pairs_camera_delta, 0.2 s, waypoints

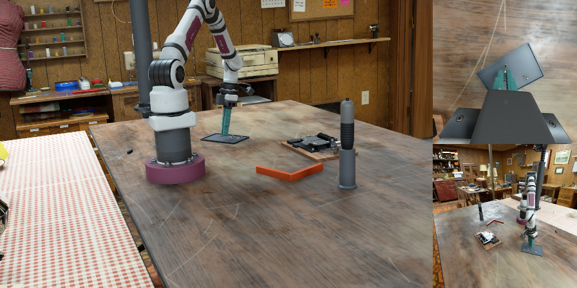R 29 -41 1846, -11 98 18, -31 -21 93, 6. Camera 450, -7 -97 -25

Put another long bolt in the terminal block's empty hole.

position x=+14 y=-13 z=-15 rotation rx=-0.9 ry=+4.8 rz=-5.3
